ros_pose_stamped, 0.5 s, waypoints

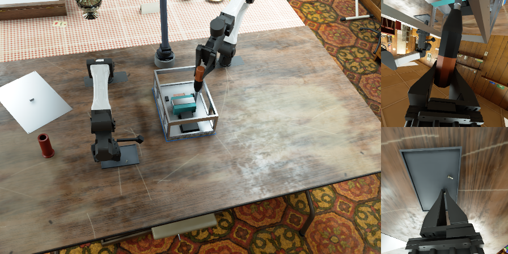R 527 -325 776, 0 0 -100, 100 10 -1, 6. L 318 60 959, 70 -64 -32, 67 74 -2, 34. Camera 1401 -410 2071, -58 25 -78, 29 95 9
right_pose: {position: {x: 0.5269, y: -0.3251, z: 0.7760}, orientation: {x: -0.672, y: -0.741, z: 0.002, w: 0.001}}
right_gripper: {position: 0.0060}
left_pose: {position: {x: 0.3184, y: 0.0596, z: 0.9591}, orientation: {x: 0.289, y: 0.759, z: -0.218, w: 0.541}}
left_gripper: {position: 0.0338}

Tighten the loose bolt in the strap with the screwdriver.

right_pose: {position: {x: 0.5282, y: -0.3253, z: 0.7773}, orientation: {x: -0.672, y: -0.741, z: 0.001, w: 0.000}}
right_gripper: {position: 0.0130}
left_pose: {position: {x: 0.3182, y: 0.0589, z: 0.9631}, orientation: {x: 0.290, y: 0.759, z: -0.216, w: 0.541}}
left_gripper: {position: 0.0237}
